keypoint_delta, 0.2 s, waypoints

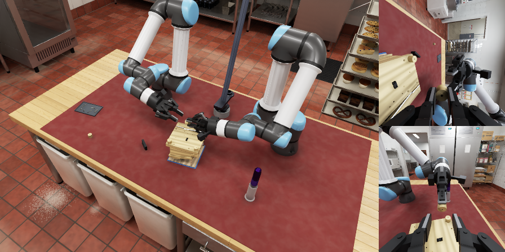R -48 874 973, 83 26 -50, -52 1 -86, 40. L 25 880 928, -82 28 50, -24 -96 15, 21. Camera 1143, 1 70 72, 100 -2 0

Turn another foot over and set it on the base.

R500500500502500504498500496 L494503503503507499496483504
